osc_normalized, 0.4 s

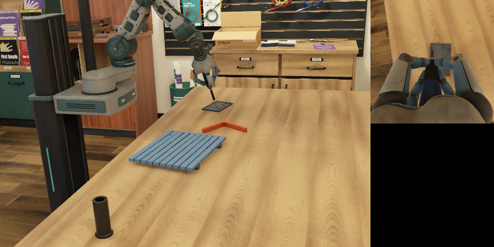R 459 341 900, 5 55 -83, 54 -72 -44, 25, tips 0 -22 155, 21 0 155, 0 22 156, -22 0 155. Base. Camera 994 -1666 1400, -30 90 -32, 95 30 -5

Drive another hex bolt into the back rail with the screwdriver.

[-0.030, -0.261, -0.223, 0.541, -0.148, 0.099, 0.88, 0.000, 0.000, 0.000, 0.000, 0.000, 0.000, 0.000, 0.000, 0.000, 0.000, 0.000, 0.000, 0.000, 0.000, 0.000]
